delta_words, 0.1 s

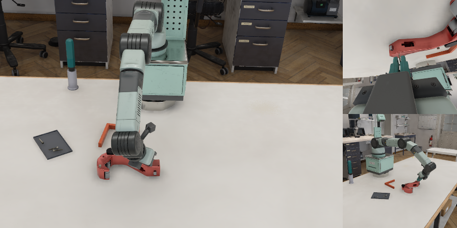R -28 1012 1216, 27 76 59, -91 0 42, 8. Camera 1091, 3 56 83, 100 -5 0

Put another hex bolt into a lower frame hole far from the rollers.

R down 2 close 3
